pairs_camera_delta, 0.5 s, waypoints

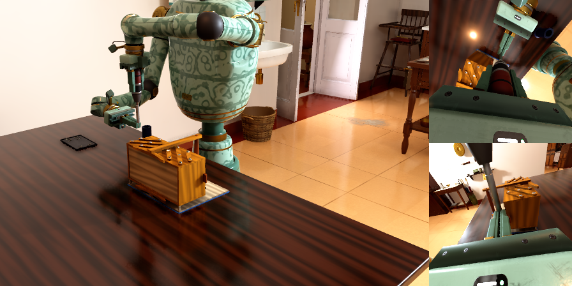R -286 -67 1802, 75 35 -56, -65 26 -71, 2. L -277 -197 1746, -1 94 35, 52 -30 80, 35. Base. Camera 757, 1 -93 -36

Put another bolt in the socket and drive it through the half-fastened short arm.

R: position x=+1 y=+0 z=+0 rotation rx=-0.1 ry=+0.0 rz=-0.1 grip=+15 | L: position x=+0 y=+0 z=+0 rotation rx=+0.2 ry=+0.0 rz=+0.0 grip=-10
